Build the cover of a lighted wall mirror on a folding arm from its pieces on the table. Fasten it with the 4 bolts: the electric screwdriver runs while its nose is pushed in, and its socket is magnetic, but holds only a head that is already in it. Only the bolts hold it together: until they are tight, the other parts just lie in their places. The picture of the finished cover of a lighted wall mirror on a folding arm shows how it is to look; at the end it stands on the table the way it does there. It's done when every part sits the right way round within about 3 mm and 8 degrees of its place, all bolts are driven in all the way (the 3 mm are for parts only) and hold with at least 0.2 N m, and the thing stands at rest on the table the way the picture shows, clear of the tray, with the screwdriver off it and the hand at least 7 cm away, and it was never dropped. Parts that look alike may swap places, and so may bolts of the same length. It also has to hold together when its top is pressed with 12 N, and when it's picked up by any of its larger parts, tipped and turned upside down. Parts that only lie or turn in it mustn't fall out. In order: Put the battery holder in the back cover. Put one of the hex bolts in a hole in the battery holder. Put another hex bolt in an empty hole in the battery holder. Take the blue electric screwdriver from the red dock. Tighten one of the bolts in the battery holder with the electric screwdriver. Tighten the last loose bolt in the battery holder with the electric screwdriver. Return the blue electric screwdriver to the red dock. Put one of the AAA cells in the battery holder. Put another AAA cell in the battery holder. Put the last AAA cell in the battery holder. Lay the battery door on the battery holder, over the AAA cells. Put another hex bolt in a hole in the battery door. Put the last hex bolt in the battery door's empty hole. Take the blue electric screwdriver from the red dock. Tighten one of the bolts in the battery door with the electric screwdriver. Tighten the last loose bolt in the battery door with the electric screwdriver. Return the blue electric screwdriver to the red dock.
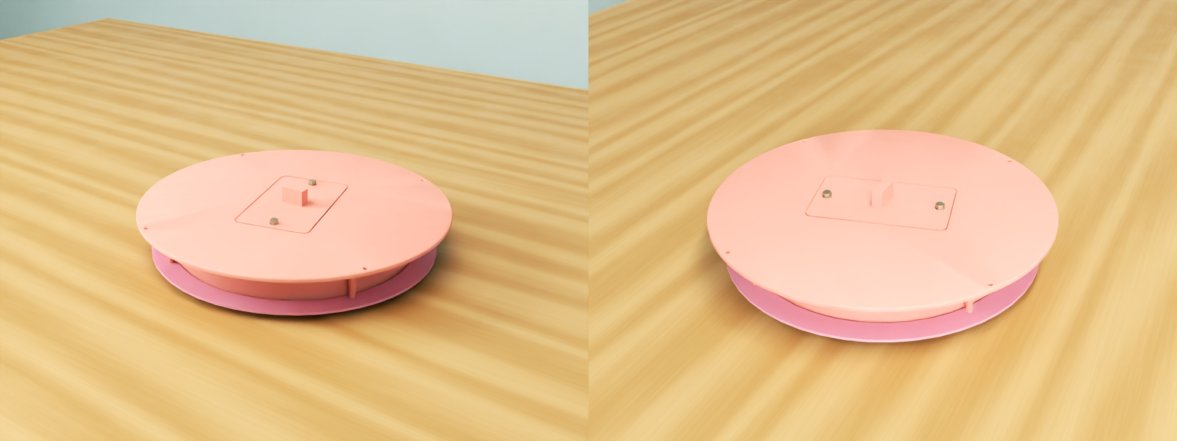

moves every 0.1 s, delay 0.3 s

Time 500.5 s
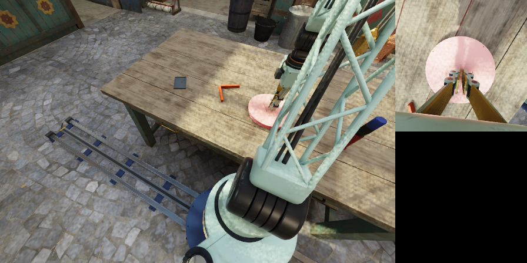C556 R597649392499600499482499402007e574458347

R499502501
R498502500
hold
R499501498
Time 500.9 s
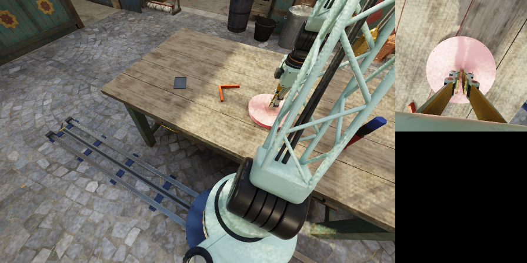C556 R597649392499600499482499402007e574458347

R500501498
hold
R501501500
hold
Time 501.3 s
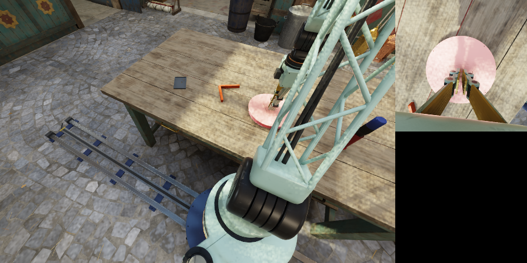C556 R596650392499600499482499402007e574458347

hold
hold
hold
hold
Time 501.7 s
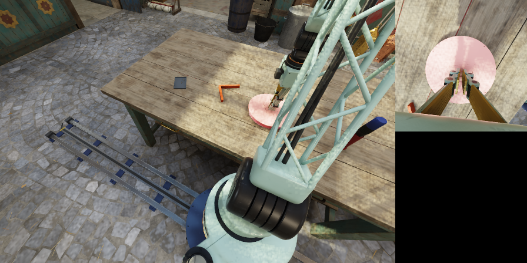C556 R596650392499600499482499402007e574459347

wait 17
R501501500500500500517
hold
hold
hold
hold
hold
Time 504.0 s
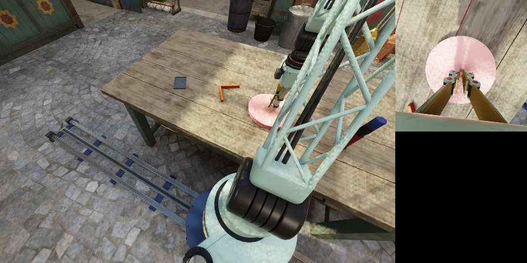C556 R597650392499600499482499402025e574459347

hold
hold
hold
hold
hold
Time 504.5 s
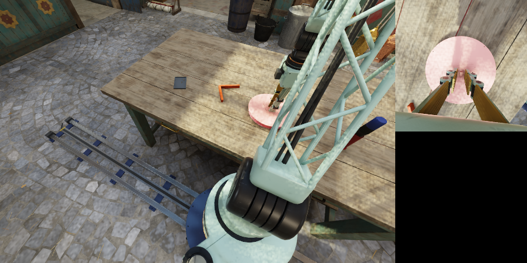C556 R597650392499600499482499402024e574459347

hold
hold
hold
hold
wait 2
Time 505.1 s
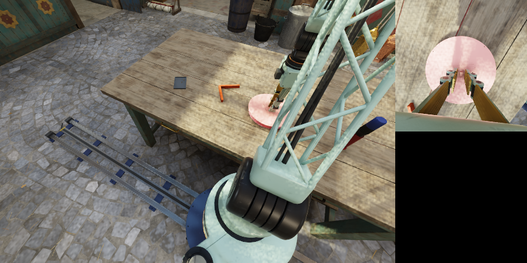C556 R597650392499600499482499402024e574459347

hold
hold
hold
hold
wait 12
